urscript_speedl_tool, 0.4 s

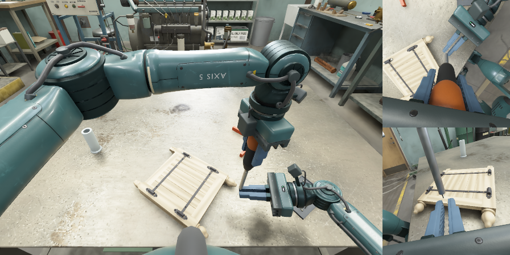R 155 489 269, -96 23 17, 18 0 98, 8. L 141 314 269, 1 100 0, 26 0 -97, 37. Base. Head 0 41. Camera 587, 0 66 75, 100 0 0

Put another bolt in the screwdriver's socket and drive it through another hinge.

speedl(in_tool([0.003, -0.001, -0.015, 0.00, 0.00, 0.00]), a=5) # right
rq_move(234) # right
speedl(in_tool([-0.014, -0.005, 0.000, 0.00, 0.00, 0.00]), a=5) # left
rq_move(192) # left
set_base([0.000, 0.000, 0.000])
set_head([0.00, 0.00])
